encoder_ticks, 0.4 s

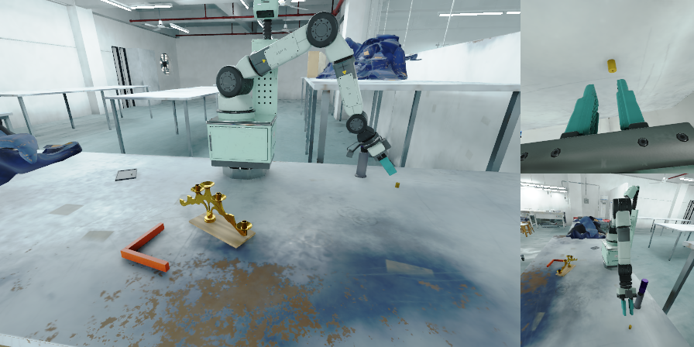R joints -75 59 8 102 2 -20 -12, 86 577 74, 4 63 -78, -100 7 0, 27. Camera 1032 231 401, -92 -14 -36, -15 99 0
1197,2716,2138,3213,2074,1822,1912,27

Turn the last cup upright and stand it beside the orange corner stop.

1174,2750,2133,3176,2085,1815,1911,27
